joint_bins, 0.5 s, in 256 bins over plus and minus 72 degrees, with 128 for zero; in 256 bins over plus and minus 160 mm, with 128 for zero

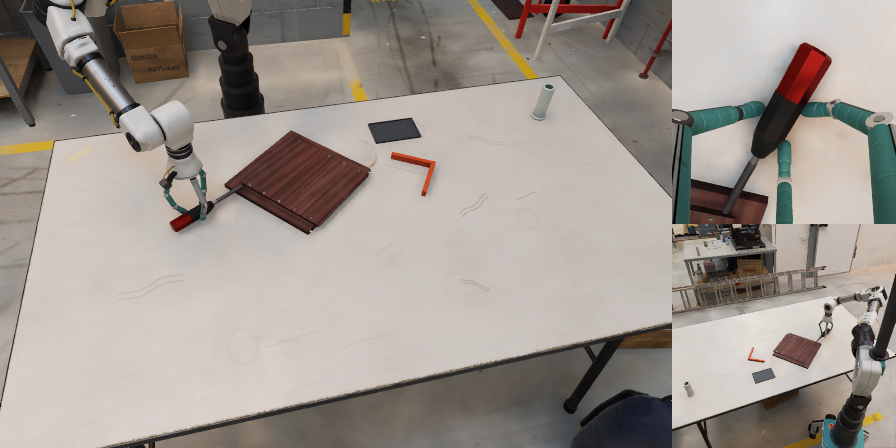R joints 62 112 -91 93 -80 59 5, 235 -666 779, -1 -1 -100, -89 46 0, 44, tips 0 -30 200, 22 13 200, -25 15 200. Torso joints 305. Base. Camera 903 -1390 1783, -23 61 -76, 93 36 1

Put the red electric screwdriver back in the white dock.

128 128 128 128 128 128 128 11 128 159 117 102 110 116 155 108 117 128 128 128 128
